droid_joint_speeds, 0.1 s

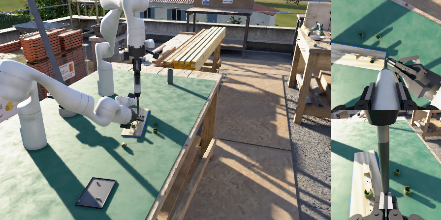R joints -47 71 -61 111 -8 30 105, 468 -136 114, -1 87 -49, 100 0 -3, 2. L joints 49 43 6 45 -4 92 -69, 470 -110 296, 0 0 -100, 41 -91 0, 32. Camera 958 -1223 702, -28 86 -42, 95 31 1

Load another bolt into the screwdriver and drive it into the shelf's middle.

[0.00, 0.00, 0.00, 0.00, 0.00, 0.00, 0.00, 1.00, 0.03, -0.09, 0.12, 0.18, -0.11, -0.14, -0.60, 1.00]
